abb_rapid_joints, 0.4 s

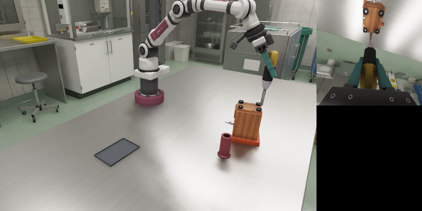R joints 11 42 52 -2 68 -51, 618 -61 291, 50 15 -85, -28 96 0, 33. Camera 745 -935 530, -53 73 -43, 81 59 0
MoveAbsJ [11.0,42.3,52.5,-2.0,67.7,-51.0], vmax, fine, tool0;
g_MoveTo 33.4;

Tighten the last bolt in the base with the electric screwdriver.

MoveAbsJ [13.0,41.1,51.8,-2.3,70.7,-53.6], vmax, fine, tool0;
g_MoveTo 0.5;
